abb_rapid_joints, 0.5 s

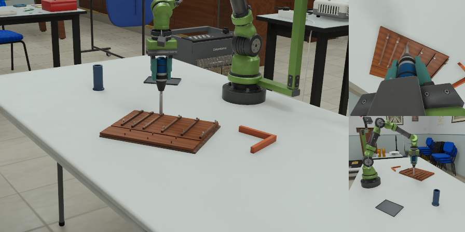R joints -9 19 -6 99 -17 72 96, 414 34 158, 0 1 -100, -92 40 0, 38. Camera 1341 1396 598, -55 -76 -33, -81 58 2
MoveAbsJ [-9.1,19.3,-5.6,99.4,-17.5,72.0,96.0], vmax, fine, tool0;
g_MoveTo 37.6;

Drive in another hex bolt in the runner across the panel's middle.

MoveAbsJ [-9.6,19.0,-5.7,98.7,-18.6,73.3,96.2], vmax, fine, tool0;
g_MoveTo 0.0;
